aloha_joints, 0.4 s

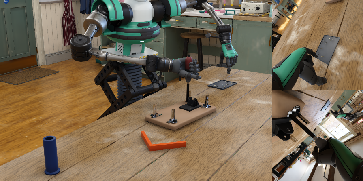R joints 58 55 -67 100 -34 15 2, 609 -91 170, 94 35 -6, -35 92 -19, 0, tips 35 64 103, 20 37 69, 5 35 69, -9 31 66, -21 29 65. L joints 50 103 -66 125 82 -39 4, 374 366 71, -15 7 -99, -90 39 17, 52, tips 15 -1 124, 15 -92 125, 6 -44 74, -10 -40 66, -21 -39 60. Torso joints 225. Base. Camera 1635 -1264 594, -75 59 -31, 62 78 -1
[0.881, 1.791, -1.145, 2.187, 1.439, -0.680, 0.067, 0.54, 0.015, -0.001, 0.124, 0.015, -0.092, 0.125, 0.006, -0.044, 0.074, -0.010, -0.040, 0.066, -0.021, -0.039, 0.060, 1.016, 0.967, -1.167, 1.747, -0.593, 0.269, 0.030, 0.00, 0.035, 0.064, 0.103, 0.020, 0.037, 0.069, 0.005, 0.035, 0.069, -0.009, 0.031, 0.066, -0.021, 0.029, 0.065, 0.225, 0.000, 0.000, 0.000]

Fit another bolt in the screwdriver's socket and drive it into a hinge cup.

[0.882, 1.789, -1.143, 2.186, 1.439, -0.682, 0.067, 0.54, 0.015, -0.001, 0.124, 0.015, -0.091, 0.125, 0.006, -0.044, 0.074, -0.010, -0.040, 0.065, -0.021, -0.039, 0.060, 0.984, 0.956, -1.141, 1.737, -0.586, 0.275, -0.003, 0.00, 0.034, 0.065, 0.102, 0.021, 0.044, 0.056, 0.005, 0.042, 0.057, -0.011, 0.040, 0.051, -0.022, 0.039, 0.048, 0.225, 0.000, 0.000, 0.000]
